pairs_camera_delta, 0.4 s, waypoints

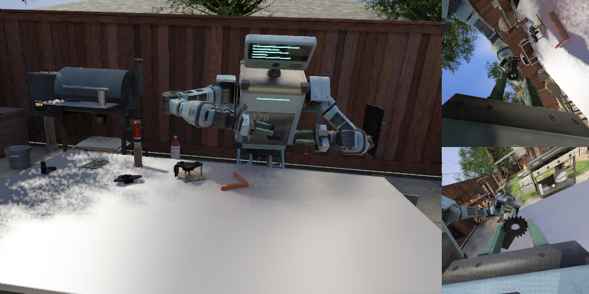R 205 -72 1227, 98 21 4, -7 50 -86, 49. L 337 -44 1270, -100 -5 0, -4 88 -48, 34. Base. Camera 522, 5 -96 -28

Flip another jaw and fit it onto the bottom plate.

R: position x=-80 y=+12 z=+25 rotation rx=+17.6 ry=+1.8 rz=+18.0 grip=-10 | L: position x=+50 y=-27 z=-6 rotation rx=-11.6 ry=-0.6 rz=-0.3 grip=+6 | base forward=+0 left=+0 turn_left=+0.0
